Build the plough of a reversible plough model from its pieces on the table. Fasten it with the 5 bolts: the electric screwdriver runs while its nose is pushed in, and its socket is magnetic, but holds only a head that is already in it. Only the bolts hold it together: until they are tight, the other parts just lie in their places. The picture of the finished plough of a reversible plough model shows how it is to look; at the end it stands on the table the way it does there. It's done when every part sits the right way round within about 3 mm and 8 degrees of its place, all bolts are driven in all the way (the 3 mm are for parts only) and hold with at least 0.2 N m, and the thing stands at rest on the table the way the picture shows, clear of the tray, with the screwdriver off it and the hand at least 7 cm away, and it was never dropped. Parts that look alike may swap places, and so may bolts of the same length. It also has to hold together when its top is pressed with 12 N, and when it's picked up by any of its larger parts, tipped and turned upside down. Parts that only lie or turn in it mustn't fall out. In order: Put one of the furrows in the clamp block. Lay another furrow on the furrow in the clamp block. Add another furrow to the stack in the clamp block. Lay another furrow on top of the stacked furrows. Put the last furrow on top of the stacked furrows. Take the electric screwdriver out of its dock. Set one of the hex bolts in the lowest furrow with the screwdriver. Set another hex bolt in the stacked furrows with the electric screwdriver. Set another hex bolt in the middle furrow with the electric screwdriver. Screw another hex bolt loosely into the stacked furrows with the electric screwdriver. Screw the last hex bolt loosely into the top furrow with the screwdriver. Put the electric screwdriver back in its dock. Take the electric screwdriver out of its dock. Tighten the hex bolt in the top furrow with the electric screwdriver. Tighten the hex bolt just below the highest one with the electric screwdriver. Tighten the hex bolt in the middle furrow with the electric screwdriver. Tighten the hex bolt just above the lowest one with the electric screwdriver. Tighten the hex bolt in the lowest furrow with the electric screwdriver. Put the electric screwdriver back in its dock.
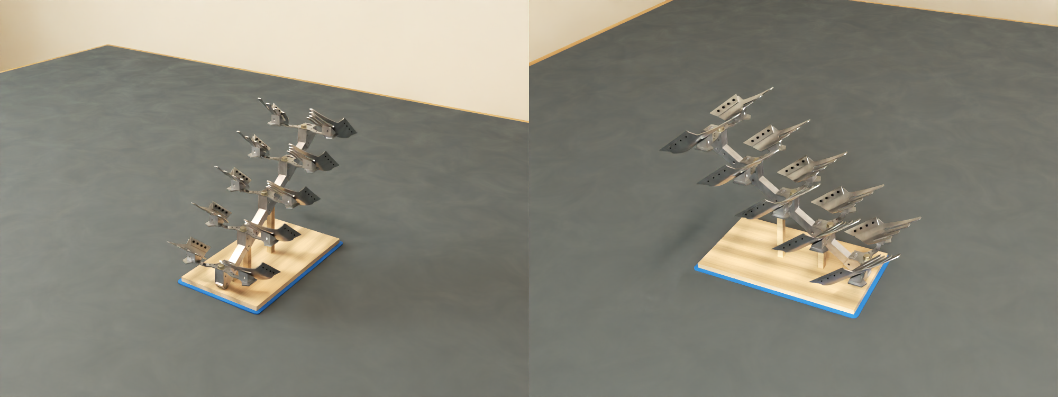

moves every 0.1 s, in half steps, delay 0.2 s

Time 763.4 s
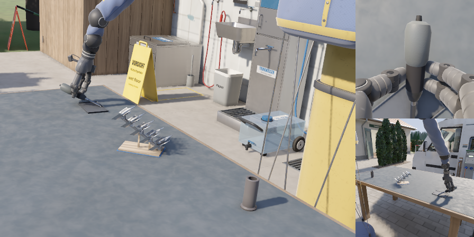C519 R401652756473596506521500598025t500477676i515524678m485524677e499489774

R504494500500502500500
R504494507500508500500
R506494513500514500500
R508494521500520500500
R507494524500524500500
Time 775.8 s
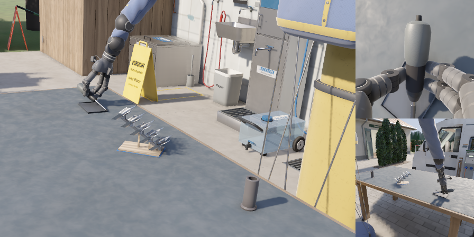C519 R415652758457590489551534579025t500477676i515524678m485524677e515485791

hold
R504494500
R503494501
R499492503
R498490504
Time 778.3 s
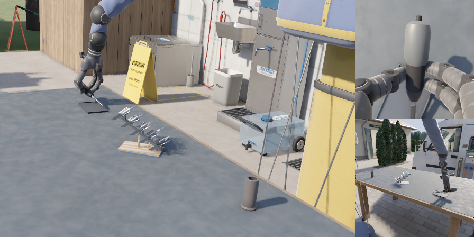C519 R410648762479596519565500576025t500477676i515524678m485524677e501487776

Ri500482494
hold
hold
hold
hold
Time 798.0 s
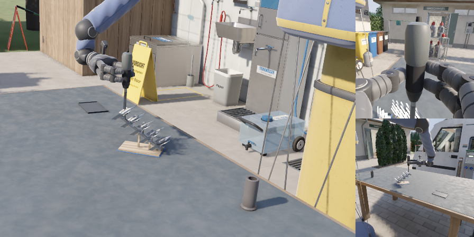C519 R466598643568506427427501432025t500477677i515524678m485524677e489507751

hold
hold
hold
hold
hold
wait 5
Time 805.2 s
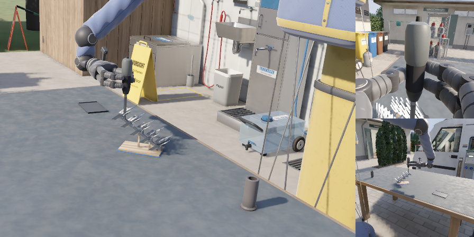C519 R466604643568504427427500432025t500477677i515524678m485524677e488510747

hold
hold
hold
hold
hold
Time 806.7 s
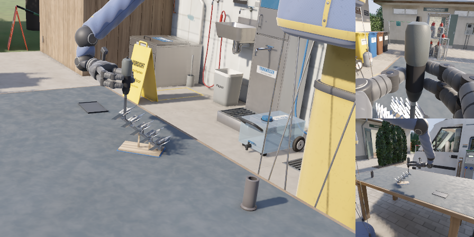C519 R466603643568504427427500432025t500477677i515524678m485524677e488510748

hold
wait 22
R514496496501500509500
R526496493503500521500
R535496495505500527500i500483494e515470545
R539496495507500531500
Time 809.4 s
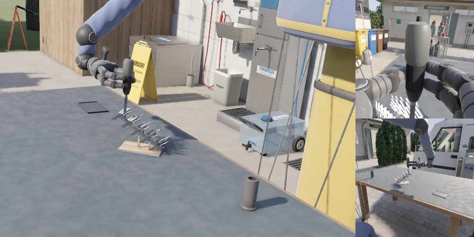C519 R469603642568512427427494432025t500477677i515524678m485524677e489508752

R537498492507500531500
R535500493506500529500
R529502494505500527500
R526502496505500523500
R517500497504502514500
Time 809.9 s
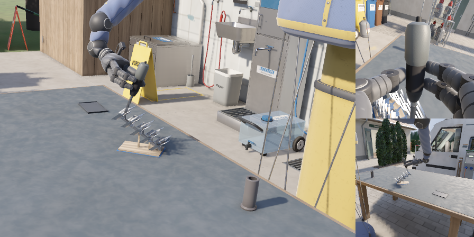C519 R478605641562534429431479430025t500477677i515524678m485524677e494500764

hold
R503496501
R503492501
R507486500
R511480498
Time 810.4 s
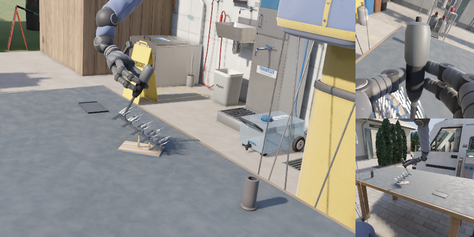C519 R479605641560537429432477431025t500477677i515524678m485524677e496498767

R514476496
R514474496
R511480498
R504488500
hold
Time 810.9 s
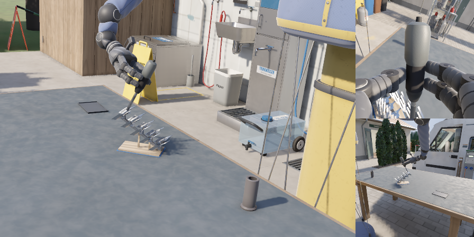C519 R481600640559537429432477431025t500477677i515524678m485524677e498496770

hold
hold
R504496500
hold
hold
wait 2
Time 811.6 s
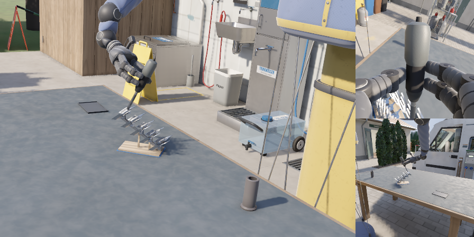C519 R481600640560537429432477431025t500477677i515524678m485524677e498496770

hold
hold
hold
hold
hold
hold
hold
hold
hold
hold
hold
hold
hold
hold
hold
hold
hold
hold
hold
Rt500521491
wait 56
R501490495498500497500
R498480489497500488500
R493470481495500477500
R490460471492500467500
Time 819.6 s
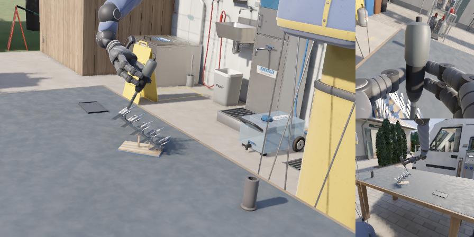C519 R481599640560535428431478431025t500477677i515524678m485524677e497497769

R489458467492500463500
R489462470492500463500
R492468475493500469500
R496478481497498479500
R500486488497498488500
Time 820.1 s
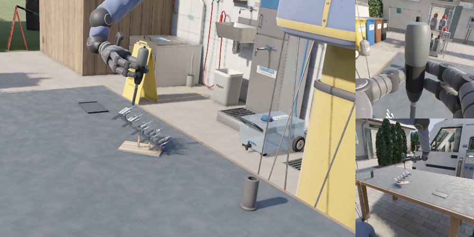C519 R477588632568509427427497432025t500477677i515524678m485524677e494506761

R501492495t500520492
hold
hold
hold
hold
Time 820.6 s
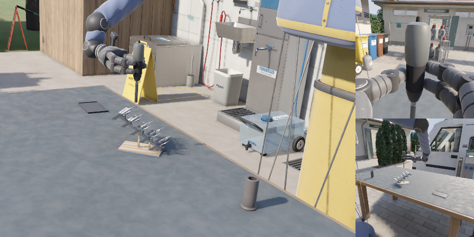C519 R476587630569504427427501431025t500477677i515524678m485524677e493508759

hold
B496504500
B490510500
B484517500
B477524500
B471530500
B465535500
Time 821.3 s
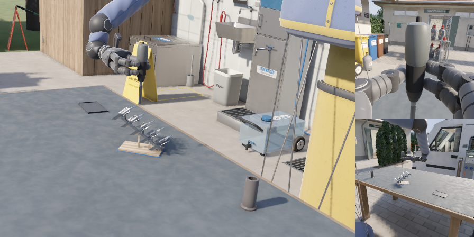C519 R486587628569504428427501431025t500477677i515524678m485524677e503508757

B461540500
B458544500
B455547500
R503496498 B453548500
B453548499
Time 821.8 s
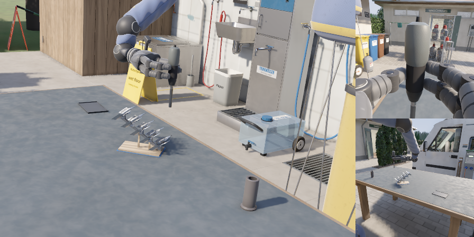C519 R513587622569504427427501431025t500477677i515524678m485524677e534508750

B454548499
B455546500
B458543500
B462539500
B467534500
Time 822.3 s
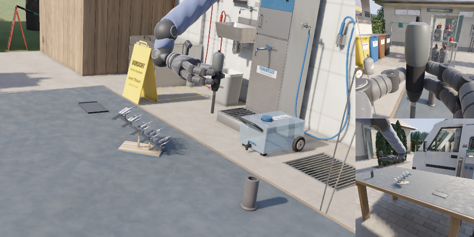C519 R548587614569504427427501431025t500477677i515524678m485524677e568508742

B473528500
B479521500
B485515500
B493508500
hold
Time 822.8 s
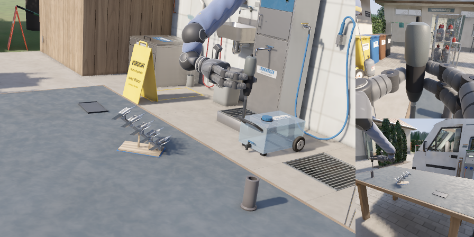C519 R571587609569504427427501431025t500477677i515524678m485524677e587508737

hold
hold
hold
hold
hold
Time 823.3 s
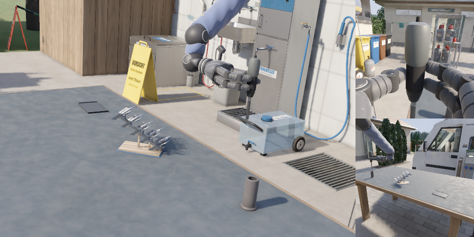C519 R570587609569504427427501431025t500477677i515524678m485524677e588508738

hold
hold
hold
hold
hold
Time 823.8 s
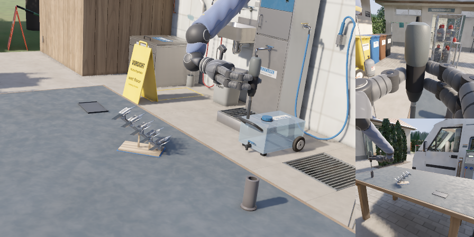C519 R571587609569504427427501431025t500477677i515524678m485524677e588508738

hold
hold
hold
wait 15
R504494488
R504496472
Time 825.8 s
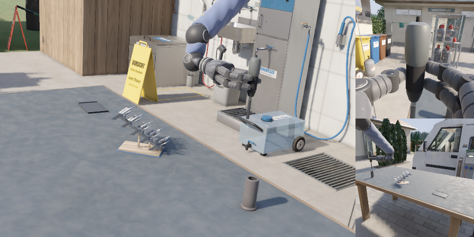C519 R571587609569504427427501431025t500477677i515524678m485524677e588508738

R503502447
R497508422
R498512403
R499514398
R500512395
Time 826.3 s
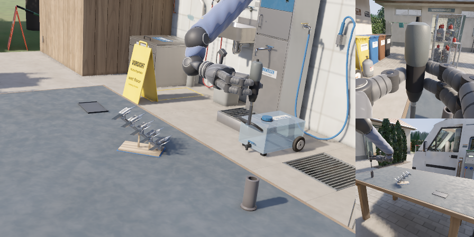C519 R570590590569504428428501431025t500477677i515524678m485524677e584515727

R498512396
R497514394
R496514393
R499516398e487526412
R501520408
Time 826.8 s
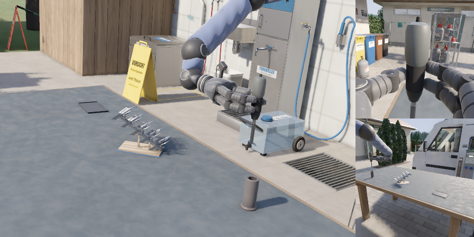C519 R568594563569504428428501431025t500477677i515524678m485524677e579526703

R502532433
R502542461
R501542483
R503534493
R503518498
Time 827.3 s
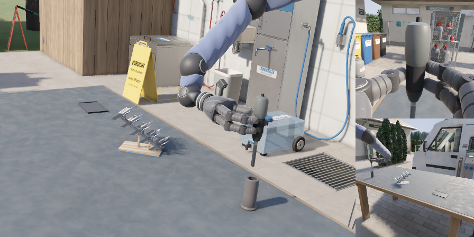C519 R567604548569504428428501431025t500477677i515524678m485524677e578532686

R503504501
hold
hold
hold
hold
hold
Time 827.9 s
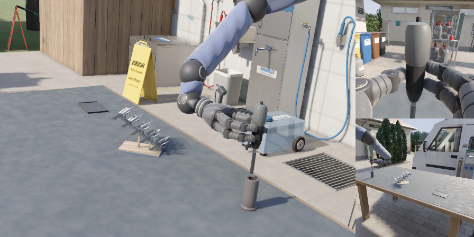C519 R567607548569504427427501431025t500477677i515524678m485524677e578533685

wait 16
R506498499
R512508500
R516520500500502500500
R512532500
R507540500
R503542498
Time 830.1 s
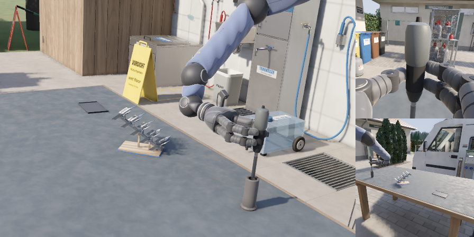C519 R569612548568504427427501432025t500477677i515524678m485524677e580536684

R505546497
R503546498501500502500
R503544498
R504536500
R506530499
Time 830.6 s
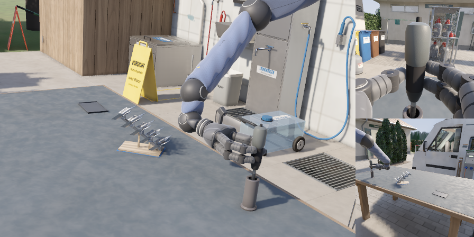C519 R569625547568504427427500432025t500477677i515524678m485524677e581540675

R504520500
R503514501
R504512500
R504510500
hold
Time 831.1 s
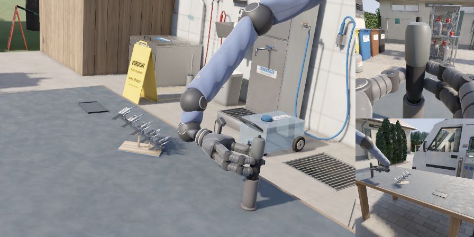C519 R569633547568504427427500432025t500477677i515524678m485524677e583543671

hold
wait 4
R504498500t500518493i500484495m500486495
Rt500508497i500493498m500493498
Rt500499500i500501500m500501500
Rt500498500i500502500m500502500
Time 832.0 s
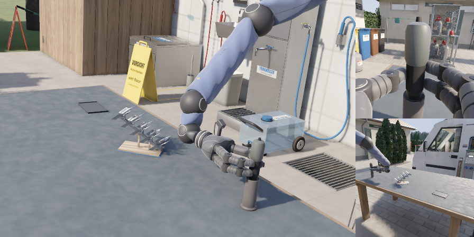C519 R569633547568505427427500432025t500477677i515524678m485525677e583543670

Rt500497500i500503500m500503500
Rt500497500i500503500m500503500
Rt500489500i500509500m500509500
Rt500482500i500516500m500517501
Rt500480500i500518500m500519501
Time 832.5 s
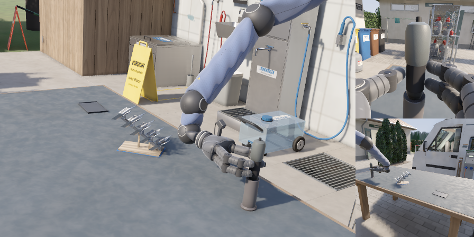C519 R570633547568504427427500432042t500468677i515532678m485532678e583543670

Rm500513501
Rm500506500
hold
hold
hold
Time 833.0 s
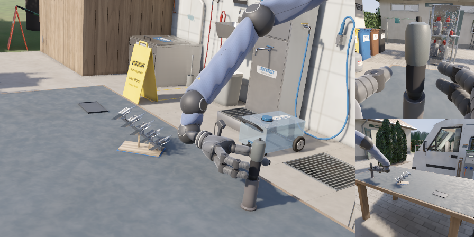C519 R569633547568504427427500432074t500451677i515547678m485548678e583543670

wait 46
R504496500505500504500
R504494500512500512500
R503490498523500523500
R505486497533500531500e463428539
R503482498540500539500
R505482497546500545500
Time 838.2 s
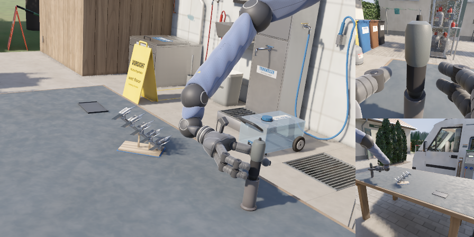C519 R570633547566522428427500432074t500451677i515547678m485548678e578534678

R507484496550498547500
R507486496550498547500
R506484494550498547500e466418455
R508486493550498547500
R509486492551500546500
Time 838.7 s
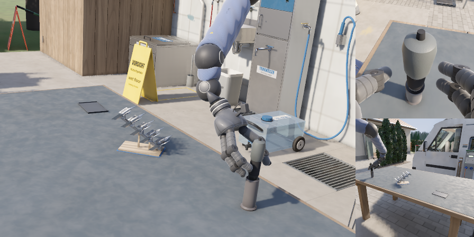C519 R570631547544577453427500432074t500451677i515547678m485548678e568511679

R509488492551500546500e483440387
R508488493545498543500
R508490493538498536500
R508492493530498526500
R507494496523500519500
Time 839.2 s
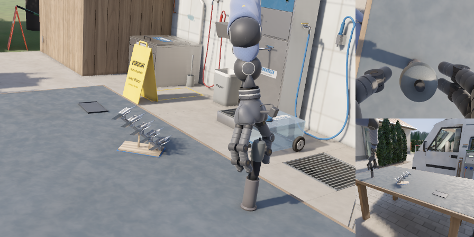C519 R570629547509599489427499432074t500451677i515547678m485548678e564497654

R505496497513500511500
hold
hold
hold
hold
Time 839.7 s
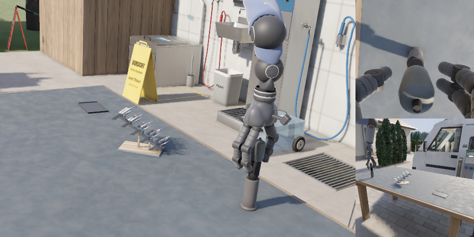C519 R570629546500600500427500431074t500451677i515547678m485548678e565495644

hold
hold
hold
hold
hold
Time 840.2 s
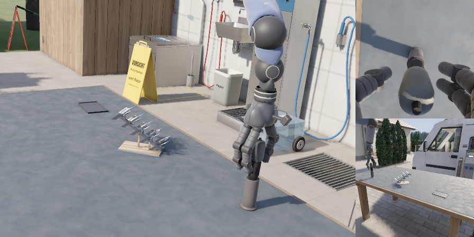C519 R571629546500600500427500431074t500451677i515547678m485548678e565495644

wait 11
R502498499501500502500
R503500498504500502500
R507502496505500504500
hold
hold
R503496501
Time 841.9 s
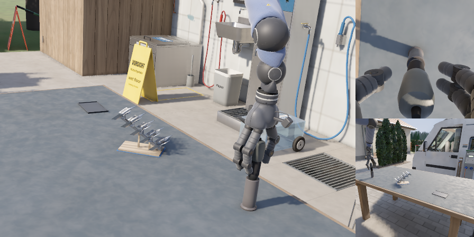C519 R571629546498600502427500431074t500451677i515547678m485548678e566495641

Rt500505500i500495500m500495500
hold
Rt500505500i500495500m500495500
Rt500505500i500495500m500495500
Rt500505500i500495500m500495500
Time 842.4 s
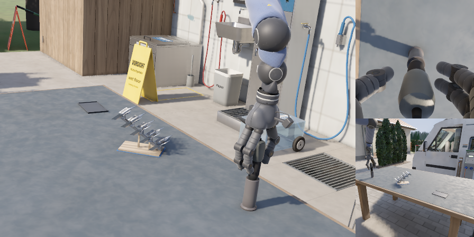C519 R571629546498600502427500431066t500455677i515543678m485544678e566495641

Rt500505500i500495500m500494500
Rt500505500i500495500m500494500
Rt500506500i500494500m500494500
Rt500506500i500494500m500494500
Rt500506500i500494500m500494500
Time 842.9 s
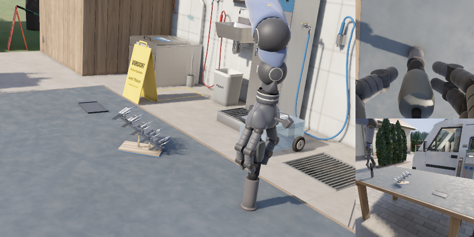C519 R571629546498600502427500431048t500464677i515535678m485535679e566495641

Rt500506500i500494500m500494500
Rt500506500i500494500m500494500
Rt500506500i500494500m500494500
Rt500506500i500494500m500494500
Rt500506500i500494500m500494500
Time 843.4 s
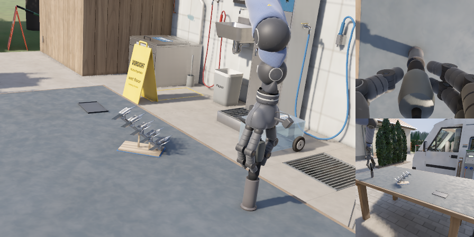C519 R571629546498600502427500431030t500473677i515526678m485526679e566495641

Rt500506500i500494500m500494500
Rt500501500i500499500m500494500
Rt500502499i500498499m500498499
Rt500509496i500493497m500494497
Rt500518493i500487495m500489495
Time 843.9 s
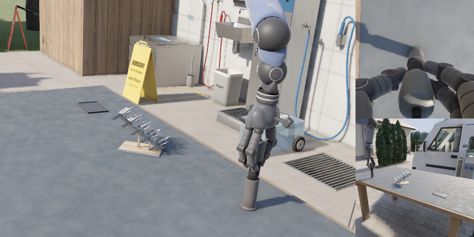C519 R571629546498600502427500431023t500476677i515523679m485521679e566495641

Rt500523490i500482493m500483493
Rt500522491m500484494
hold
hold
hold
hold
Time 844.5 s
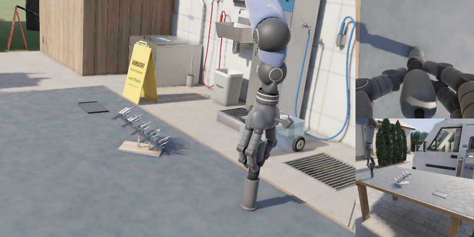C519 R571630546498600502427500431020t500479676i515522678m485520678e566495641

hold
Ri500482494
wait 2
R503490501e499492498
R501478502498500497500
R502460499
R502440499497500499500
R503426498
R503418501e492456510
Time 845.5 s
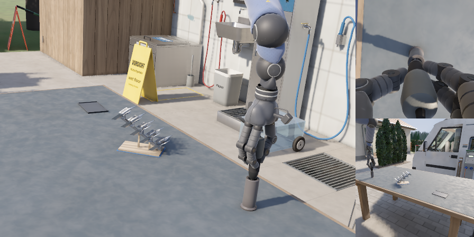C519 R571624546500600501427500431020t500479676i515522678m485520678e564491644

R502420499
R503430498
R503444498
R503458501
R503472501
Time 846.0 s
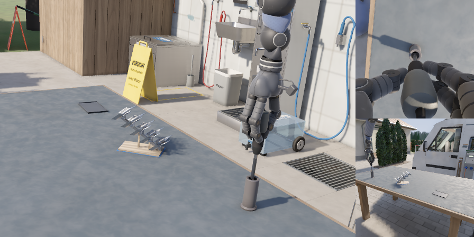C519 R571604546499600500427500431019t500479676i515522678m485520678e563481647

Re500492496
hold
R502496499
hold
hold
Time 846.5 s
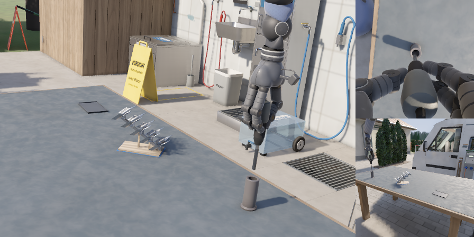C519 R571601546499600500427500431019t500479676i515522678m485520678e562478647

hold
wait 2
R504500500
hold
hold
R502494499
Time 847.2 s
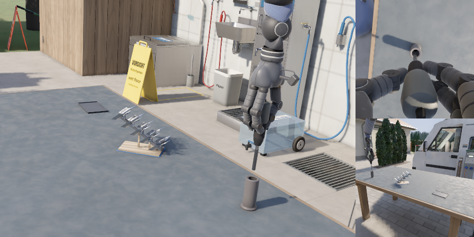C519 R571602546500600501427500431019t500479676i515522678m485520678e562479647

Rt500520492
hold
Ri500482493m500484494
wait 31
Ri500481493
hold
hold
hold
hold
hold
hold
hold
hold
hold
hold
hold
hold
R501494502
R492492510
R480490521
R462486537
